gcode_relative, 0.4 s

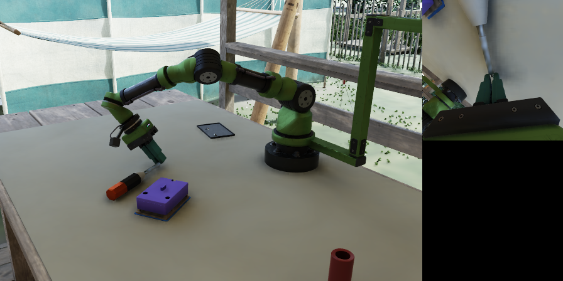R 368 -190 26, -47 37 -80, 41 -72 -57, 7. Camera 922 906 548, -53 -77 -35, -83 56 1

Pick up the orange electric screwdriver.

G91 G1 X0.4 Y-0.2 Z0.5 A-0.5 B-0.3 C0.0 S17.8
